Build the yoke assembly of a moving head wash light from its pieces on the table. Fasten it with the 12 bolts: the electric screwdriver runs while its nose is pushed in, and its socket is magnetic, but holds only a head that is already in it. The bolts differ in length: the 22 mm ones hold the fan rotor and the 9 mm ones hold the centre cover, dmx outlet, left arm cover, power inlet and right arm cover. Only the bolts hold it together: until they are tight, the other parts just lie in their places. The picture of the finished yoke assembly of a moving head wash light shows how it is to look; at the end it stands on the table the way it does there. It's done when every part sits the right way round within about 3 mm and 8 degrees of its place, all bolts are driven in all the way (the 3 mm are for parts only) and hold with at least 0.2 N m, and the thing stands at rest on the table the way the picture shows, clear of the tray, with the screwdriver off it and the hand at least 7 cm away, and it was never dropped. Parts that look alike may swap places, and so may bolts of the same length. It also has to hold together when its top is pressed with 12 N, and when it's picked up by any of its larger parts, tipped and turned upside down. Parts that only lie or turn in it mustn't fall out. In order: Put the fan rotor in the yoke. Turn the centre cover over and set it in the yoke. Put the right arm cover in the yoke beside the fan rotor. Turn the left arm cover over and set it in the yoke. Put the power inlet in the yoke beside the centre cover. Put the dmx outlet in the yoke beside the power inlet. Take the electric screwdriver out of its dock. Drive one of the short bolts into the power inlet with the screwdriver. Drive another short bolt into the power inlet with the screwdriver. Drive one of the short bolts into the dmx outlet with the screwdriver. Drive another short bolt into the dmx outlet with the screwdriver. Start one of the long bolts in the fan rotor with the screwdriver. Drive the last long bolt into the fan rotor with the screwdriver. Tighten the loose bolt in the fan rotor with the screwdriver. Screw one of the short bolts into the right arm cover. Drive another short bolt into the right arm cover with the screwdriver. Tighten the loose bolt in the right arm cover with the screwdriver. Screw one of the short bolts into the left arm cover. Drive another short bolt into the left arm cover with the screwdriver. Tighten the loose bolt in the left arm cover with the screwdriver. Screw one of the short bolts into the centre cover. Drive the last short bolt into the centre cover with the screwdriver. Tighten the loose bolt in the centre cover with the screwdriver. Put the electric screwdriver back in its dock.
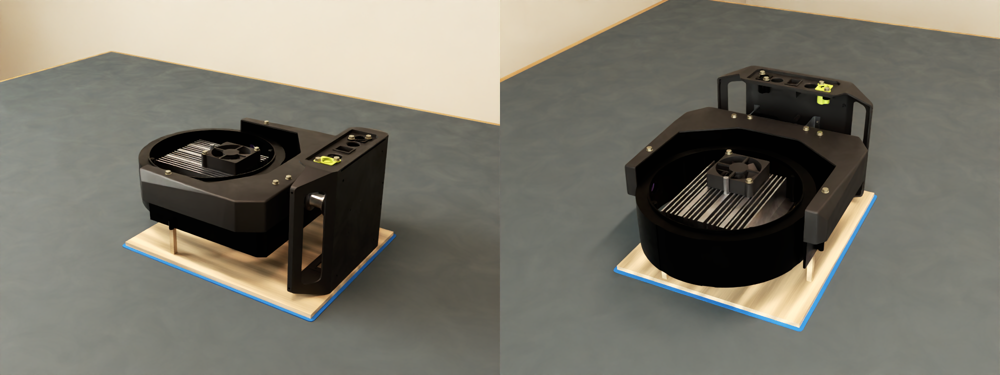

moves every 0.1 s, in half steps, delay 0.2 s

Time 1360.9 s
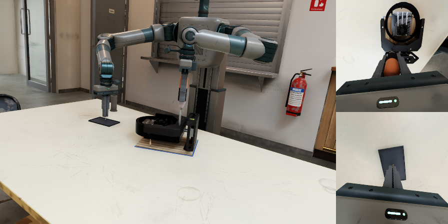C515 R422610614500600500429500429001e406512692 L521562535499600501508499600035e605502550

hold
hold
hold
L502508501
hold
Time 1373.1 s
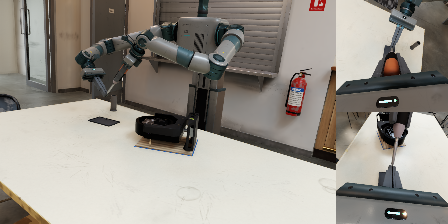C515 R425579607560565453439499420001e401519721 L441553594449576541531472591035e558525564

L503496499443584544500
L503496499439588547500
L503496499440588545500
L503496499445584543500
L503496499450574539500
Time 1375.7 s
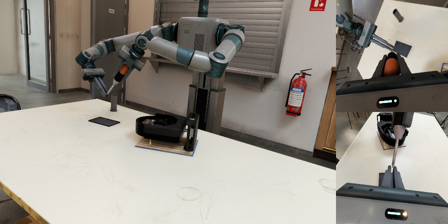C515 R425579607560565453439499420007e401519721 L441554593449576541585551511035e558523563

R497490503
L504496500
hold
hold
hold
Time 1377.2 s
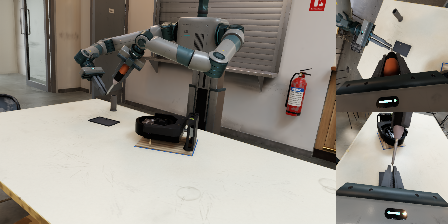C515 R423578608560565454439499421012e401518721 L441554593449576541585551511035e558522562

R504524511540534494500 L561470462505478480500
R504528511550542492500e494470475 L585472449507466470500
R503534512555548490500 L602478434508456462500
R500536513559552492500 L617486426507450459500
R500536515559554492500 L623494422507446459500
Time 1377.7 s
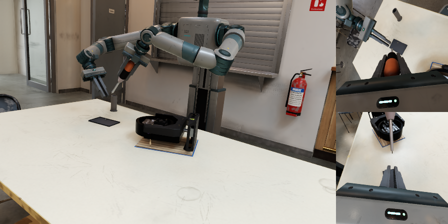C515 R424583609554573459425521437012e400514719 L452549586453581536588540524035e567516557

R501536516558556493500 L628498422505444460500
R503536517555556494500 L628500422505442460500
R503536517554558498500 L630502423502442461500
R503536517553560500500 L630502423501440463500
R504534515551562503500 L628500422499440464500
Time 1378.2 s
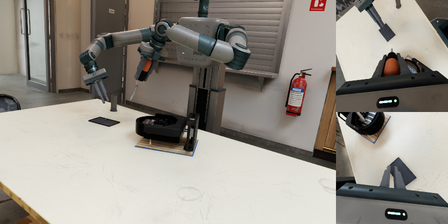C515 R424591612546585473411543485012e399509712 L477548570467591524579513560035e583509552

R504534515550562505500 L626498421496438465500
R503534517549564509500 L624500420495438467500
R501534516546564510500e510482443 L622506421493438468500
R501532516545566512500 L615510427491442472500
R501530518543566513500 L607514434492446474500
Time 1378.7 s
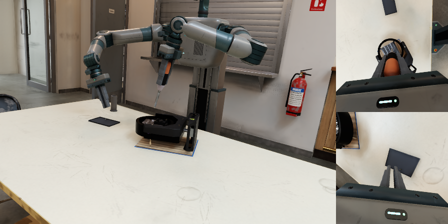C515 R424599615534593488416536540012e401506703 L503549553483598511547498588035e598503549

R501532518541568516500 L590518447492454479500
R499532517537568519500 L573518456492462483500
R499532517535564520500 L551514470494474489500
R499528517533560519500 L534508483494484493500
R501522516528550515500 L519502493497492497500
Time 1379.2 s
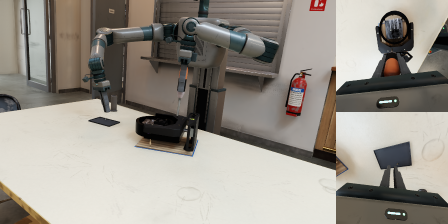C515 R424606618522597503445510583012e403503692 L522553540497600502513498599035e608502550

R503516512523542513500
R501512512516530509500
R501508507510520507500
hold
R501500503
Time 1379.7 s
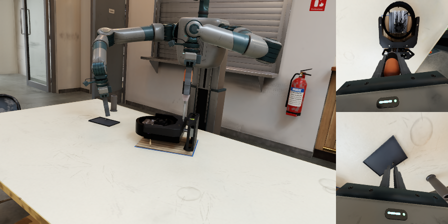C515 R424611621516598515475490596012e406504686 L525555538499600500507500600035e609502550

hold
hold
hold
R501498503
hold
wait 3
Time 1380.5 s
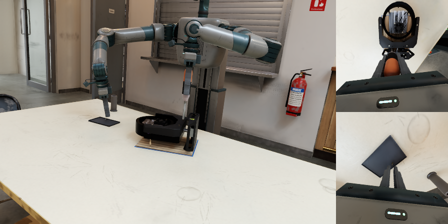C515 R424611621515598516477488597012e406504685 L525555538499600500508500600035e609502550

hold
hold
hold
hold
hold
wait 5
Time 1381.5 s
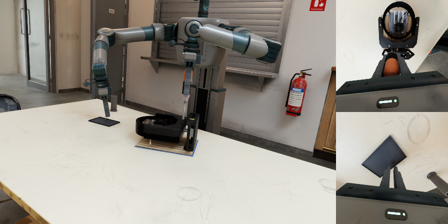C515 R424611621515598516477488597012e406504685 L525555538499600500508500600035e609502550

hold
hold
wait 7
R498502504
R498506504
R496510505502498501500
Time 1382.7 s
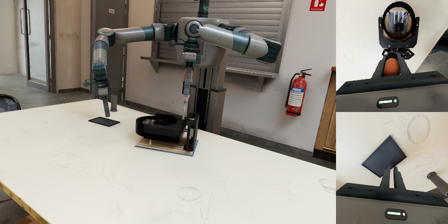C515 R424611621515598516477488597012e406504685 L525555538499600500508500600035e609502550

R498512504
R498512504
R500514504
R500514504
R500512504
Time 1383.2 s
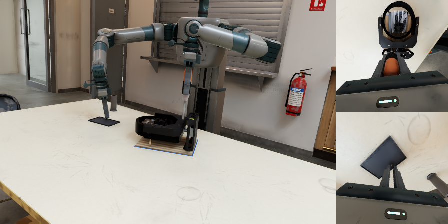C515 R424613621515598517476487596012e407506684 L525555538499600500508500600035e609502550

R500510504
R501508503
hold
hold
R501500503499498502495
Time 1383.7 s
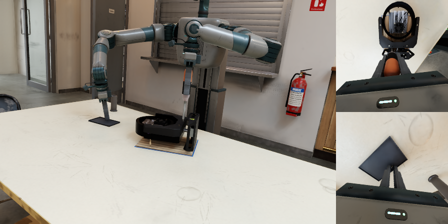C515 R424616622514598517476487596012e408507684 L525555538499600500508500600035e609502550

hold
R501500503500500500500
hold
hold
R499500502500500500497
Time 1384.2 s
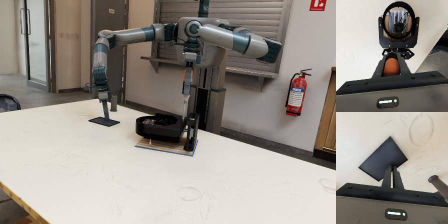C515 R424616621514598517476487596006e408507684 L525555538499600500508500600035e609502550

R496498498
R495498496
R494496493498500499507
R494496493
R493496490
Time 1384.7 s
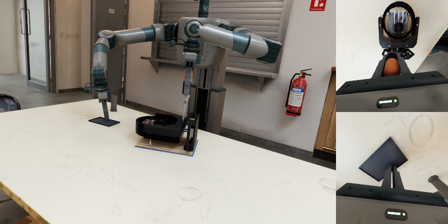C515 R423616621514598517476487596006e408508683 L525555538499600500508500600035e609502550

R493498492
R495498491
R494498493
R494498493500500500514
R495498496500500500504
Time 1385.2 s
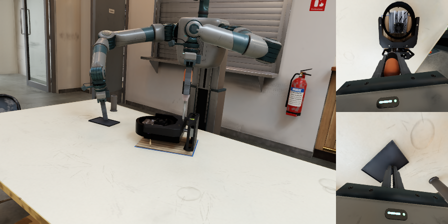C515 R422616619515598516476488596006e409508682 L525555538499600500508500600035e609502550

R498498499
hold
hold
hold
hold
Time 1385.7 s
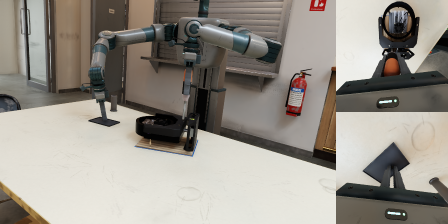C515 R421616618515598516476487596010e409508681 L525555538499600500508500600035e609502550

hold
hold
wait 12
R501498503499500502500
R501498503497500503500
R503496503492500507500
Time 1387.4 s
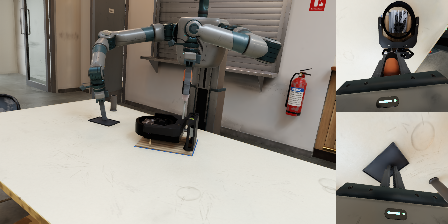C515 R421616618515598516476487596010e409508681 L525555538499600500508500600035e609502550

R506496505488500512500
R508498506483500514500
R510500507482498516500e486480520
R510500507483498514500
R509500504485498513500
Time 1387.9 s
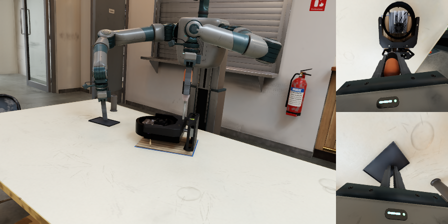C515 R422616618508599509477493597010e406505686 L525555538499600500508500600035e609502550

R507500503490500508500
R505500502493500506500
R503502503
R503504503
hold
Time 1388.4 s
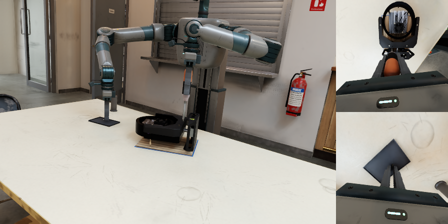C515 R423616619500600501476499597010e405503688 L525555538499600500508500600035e609502550

hold
R503500503500500500490
hold
hold
hold
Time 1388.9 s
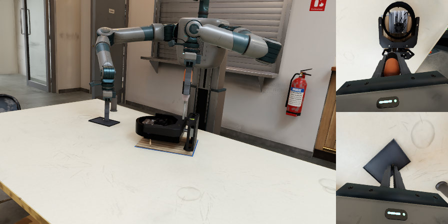C515 R423617619500600500476500597002e405504688 L525555538499600500508500600035e609502550

hold
hold
hold
hold
hold
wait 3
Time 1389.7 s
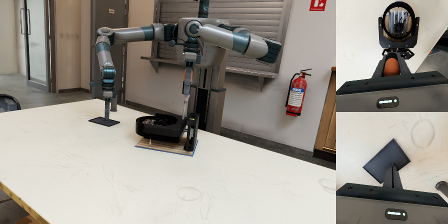C515 R424617619499600500476500597001e405504688 L525555538499600500508500600035e609502550

hold
hold
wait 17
L496502505
L492508507
L490512508
